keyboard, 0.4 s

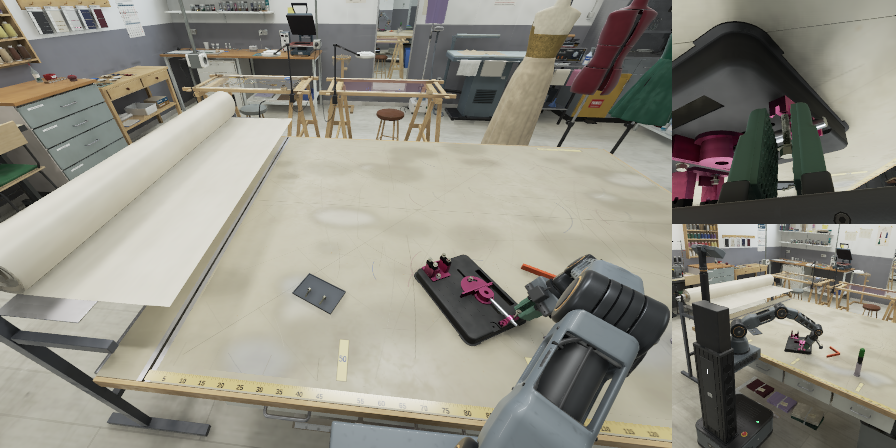R 534 679 420, -42 91 1, -2 0 -100, 13. Base. Camera 1502, 0 64 77, 100 0 0

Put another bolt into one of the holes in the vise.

> d1 f2 w1 x6
